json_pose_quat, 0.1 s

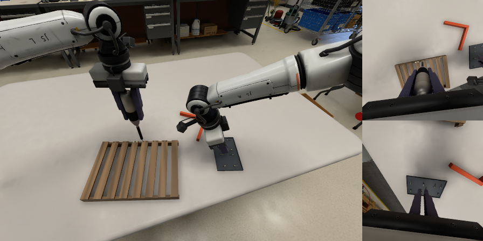R 441 -152 53, 0 -44 -90, 100 2 -1, 10. L 476 164 187, -4 0 -100, 0 -100 0, 36. Base. Head 1 48. Camera 149 2 530, 67 2 -74, 2 -100 0
{"right": {"position": [0.441, -0.152, 0.053], "rotation": [0.160, 0.682, 0.696, -0.160], "gripper": 0.010}, "left": {"position": [0.476, 0.164, 0.187], "rotation": [0.001, 1.000, 0.000, -0.019], "gripper": 0.036}, "base": [0.000, 0.000, 0.000], "head": [0.023, 0.838]}

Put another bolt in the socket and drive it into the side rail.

{"right": {"position": [0.441, -0.158, 0.032]}, "left": {"position": [0.478, 0.164, 0.182], "gripper": 0.026}, "base": [0.000, 0.000, 0.001]}
